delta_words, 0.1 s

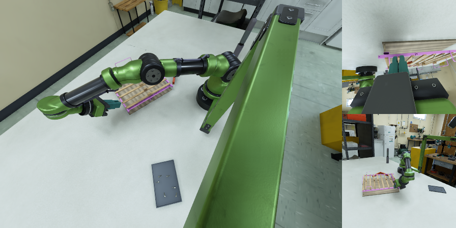R -257 453 298, 43 73 54, -79 1 61, 6. Camera 528, 0 88 47, 100 0 0

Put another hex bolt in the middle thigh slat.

R left 1 down 6 tipaway 0 close 2
